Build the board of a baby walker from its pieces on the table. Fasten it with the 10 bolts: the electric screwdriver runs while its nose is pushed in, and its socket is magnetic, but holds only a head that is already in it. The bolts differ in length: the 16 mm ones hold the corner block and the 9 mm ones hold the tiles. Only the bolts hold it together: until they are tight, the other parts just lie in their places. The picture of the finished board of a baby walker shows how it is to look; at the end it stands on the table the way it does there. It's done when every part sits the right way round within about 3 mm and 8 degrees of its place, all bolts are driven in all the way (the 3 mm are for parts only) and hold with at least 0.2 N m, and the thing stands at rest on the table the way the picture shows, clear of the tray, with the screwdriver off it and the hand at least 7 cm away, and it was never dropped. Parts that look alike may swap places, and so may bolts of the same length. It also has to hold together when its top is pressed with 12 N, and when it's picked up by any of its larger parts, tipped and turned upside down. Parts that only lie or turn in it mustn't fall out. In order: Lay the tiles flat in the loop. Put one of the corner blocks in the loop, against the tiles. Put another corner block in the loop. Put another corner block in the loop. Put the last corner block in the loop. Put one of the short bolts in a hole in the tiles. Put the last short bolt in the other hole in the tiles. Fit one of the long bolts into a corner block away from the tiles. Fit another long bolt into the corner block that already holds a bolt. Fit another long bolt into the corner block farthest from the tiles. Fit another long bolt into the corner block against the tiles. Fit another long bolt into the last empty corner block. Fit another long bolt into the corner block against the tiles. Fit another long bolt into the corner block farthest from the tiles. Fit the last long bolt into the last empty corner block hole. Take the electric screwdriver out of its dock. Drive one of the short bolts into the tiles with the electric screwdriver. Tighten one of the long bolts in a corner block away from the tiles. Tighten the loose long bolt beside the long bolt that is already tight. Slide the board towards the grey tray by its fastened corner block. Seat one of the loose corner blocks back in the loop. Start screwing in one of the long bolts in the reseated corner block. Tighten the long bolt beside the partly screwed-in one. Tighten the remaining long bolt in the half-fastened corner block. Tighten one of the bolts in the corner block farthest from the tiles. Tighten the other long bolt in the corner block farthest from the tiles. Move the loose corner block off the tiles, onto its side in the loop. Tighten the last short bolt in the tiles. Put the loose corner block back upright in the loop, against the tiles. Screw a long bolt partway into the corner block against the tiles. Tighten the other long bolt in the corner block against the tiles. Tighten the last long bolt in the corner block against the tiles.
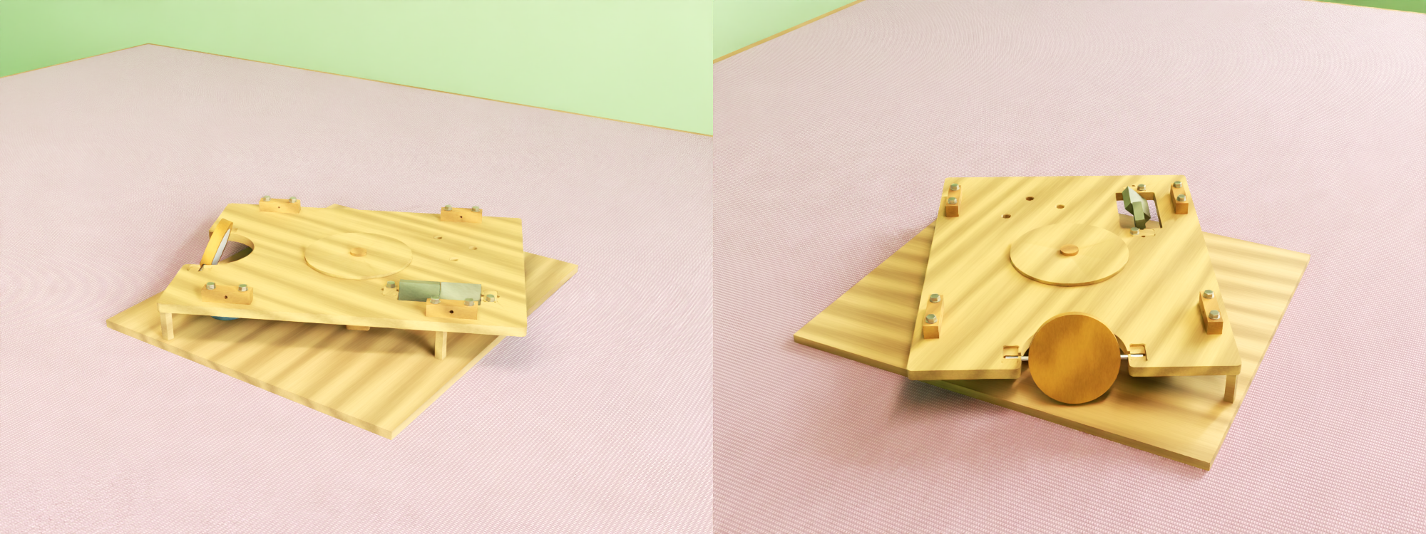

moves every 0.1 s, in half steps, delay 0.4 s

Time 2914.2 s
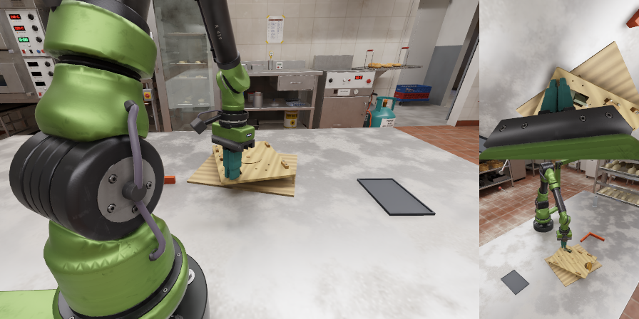C526 R489573368496600496428500569006e477458320

R499504501500538500500
R499504501500534500500
R500504503500528500500
R501504501500518500506
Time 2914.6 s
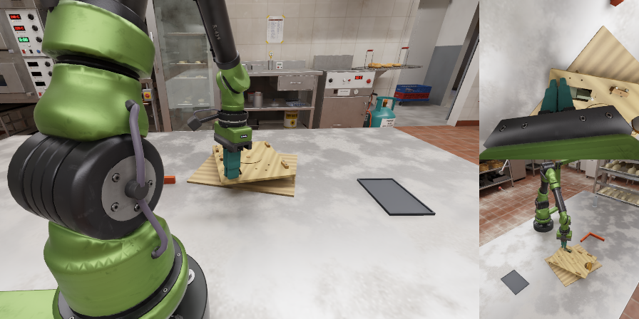C526 R489573369495600497450500586006e475458321

R500504500
hold
hold
R500500500500496500500
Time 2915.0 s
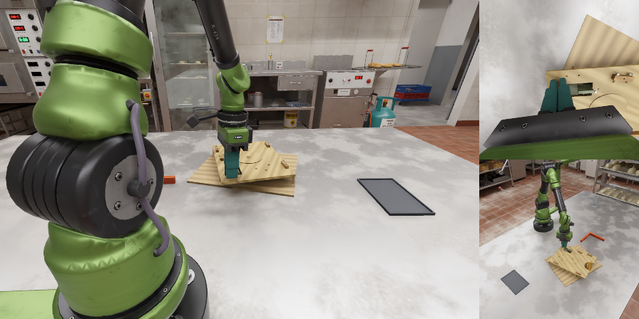C526 R489573369495600498472500596006e474458321

R500500500500488500500
R500500500500480500500
R501500499500470500500
R501500496500464500500
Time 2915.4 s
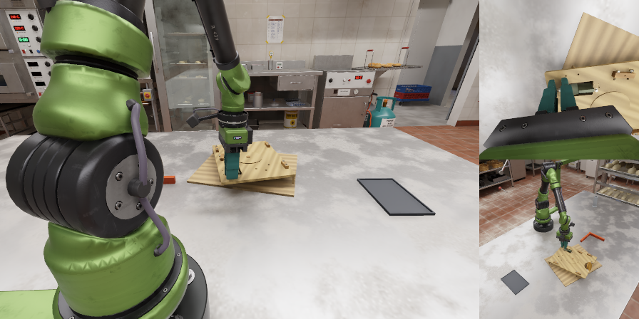C526 R489573369495600499475500597012e474458321

R501500496500462500500
R500500497500462500500
R501500499500462500500
R503500497500462500500
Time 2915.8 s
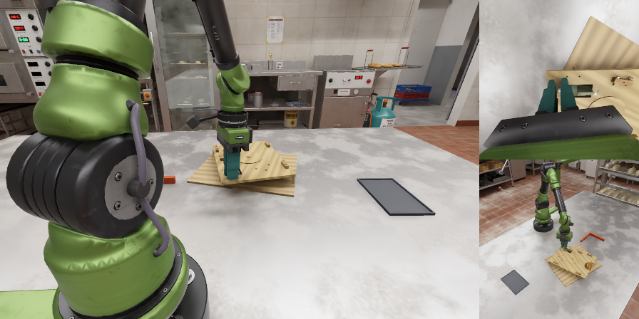C526 R489573369495600498465500594012e475458321

R503500497500462500500
R503500497500464500500
R503500500500464500500
R501500499500462500500
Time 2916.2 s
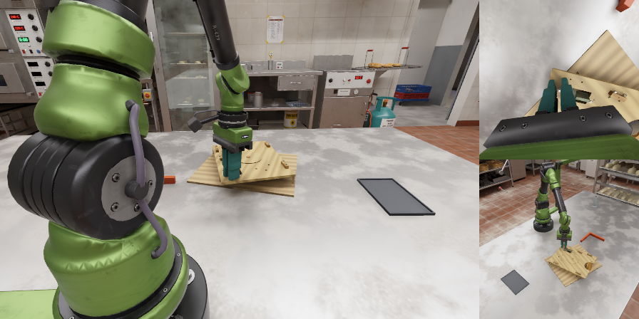C526 R489573368496600497437500578012e476458321

R501500499500462500500
R503500497500462500500
R504500498500464500500
R504500498500464500500
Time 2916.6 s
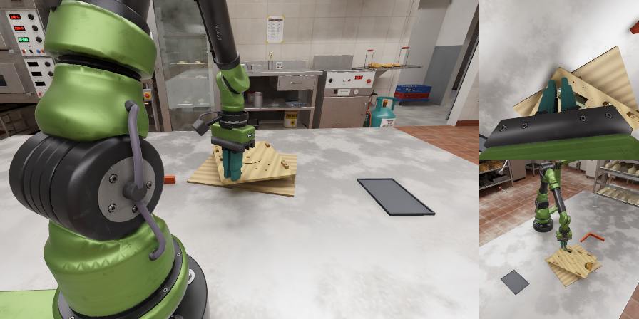C526 R490573368497600496418500558012e477458320

R504500501500462500500
R504500501500462500500
R503500500500464500500
R500500500500468500500
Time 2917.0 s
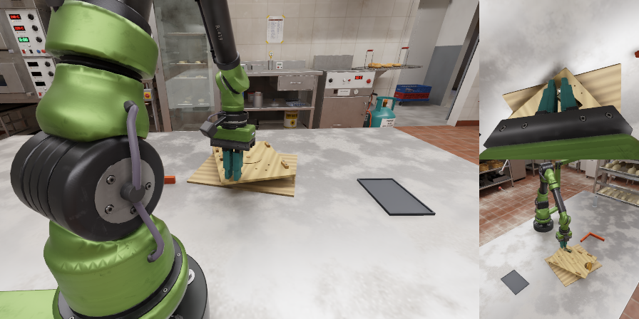C526 R490573368498600495406500533012e478458320

R500500500500474500500
R500500500500484500500e511502497
R500500500500492500500
hold
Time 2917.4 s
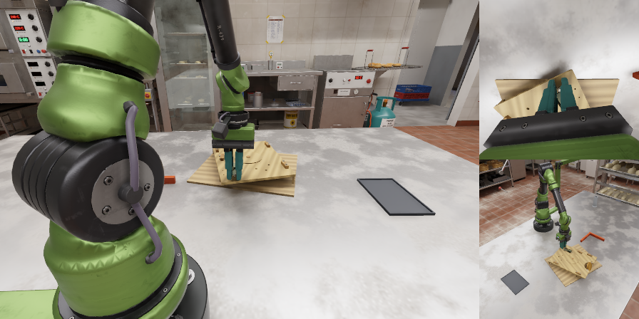C526 R491573368499600495400500506012e479458320

hold
hold
hold
hold
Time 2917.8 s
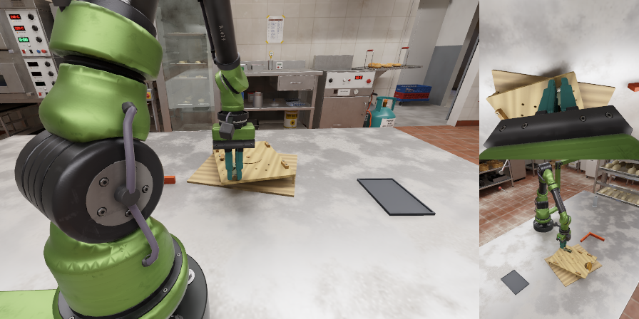C526 R491573368500600495400500492012e480458319

hold
hold
hold
hold
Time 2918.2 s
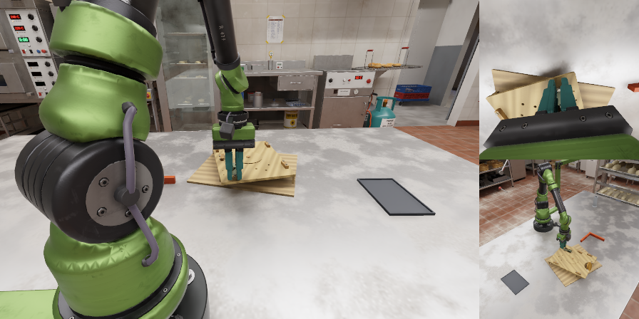C526 R491573368500600495400500492012e480458319

hold
hold
hold
R501500499
R504498498
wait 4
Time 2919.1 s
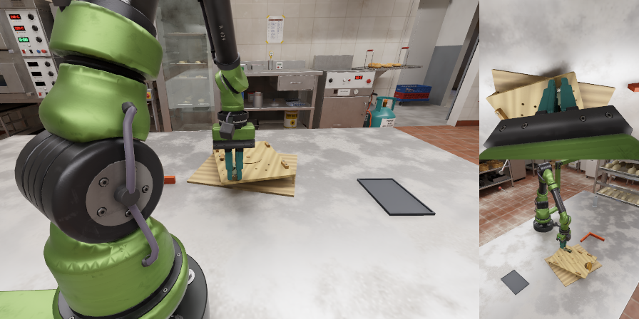C526 R491573368500600495400500492012e480458319

hold
hold
hold
R500498500
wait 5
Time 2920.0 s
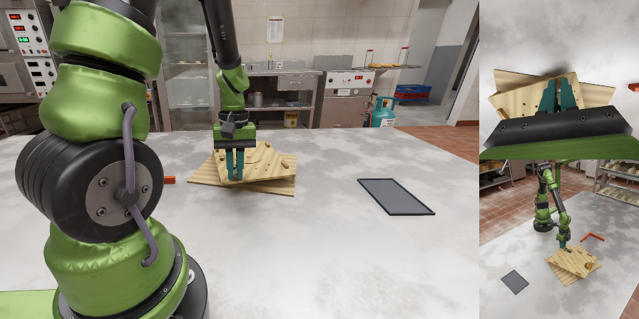C526 R491573368500600495400500492012e480458319

R500500500500500500497
hold
hold
R500500500500500500508
R500500500500500500497
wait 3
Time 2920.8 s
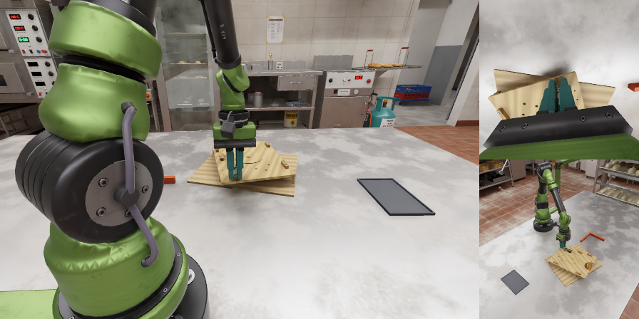C526 R491573368500600495400500492010e480458319

hold
hold
hold
hold
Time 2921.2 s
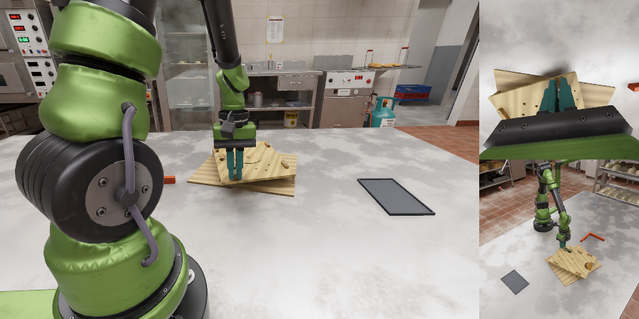C526 R491572368500600495400500492007e480458319

R500500500500502500500
R499502499500510500500
R499502499500518500500
R499502499500526500500
R499502499500534500500
R497502500500538500500
R496502499500538500500
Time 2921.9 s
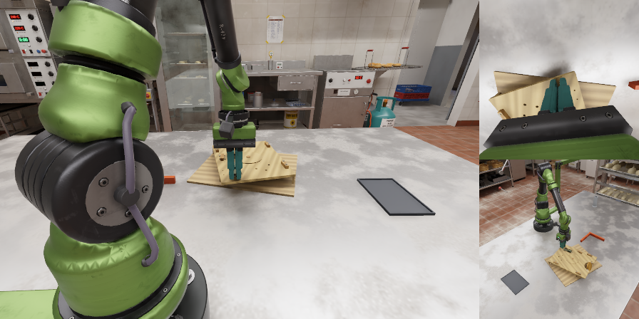C526 R491573368500600495400500497006e480458319

R497502500500538500500
R497502500499538501500
R497502500499538501500
R496502502499538499500
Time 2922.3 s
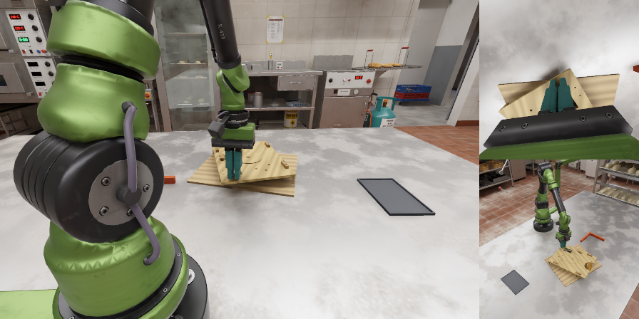C526 R491573368498600495402499521006e479458319

R497502503499538499500
R497502503500538500500
R497502503500538500500
R497502503500538500500
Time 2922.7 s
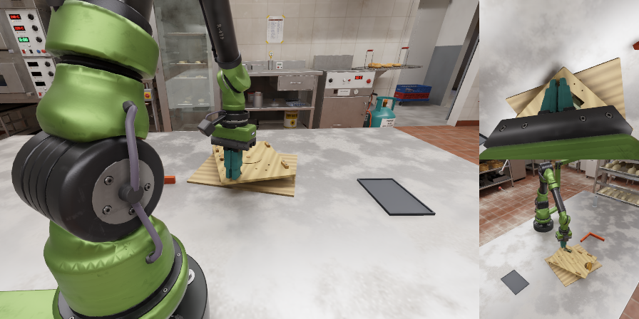C526 R490573368497600496412499547006e478458319

R497502503500538500500
R499502504500536500500
R499502504500536500500
R499502504501538501500
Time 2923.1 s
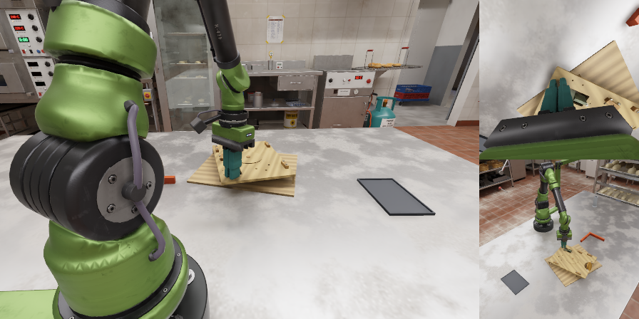C526 R490573368496600496426500567006e477458320

R499502504501538501500
R500504503500536500500
R500504503501528499500
R500504500501520499506
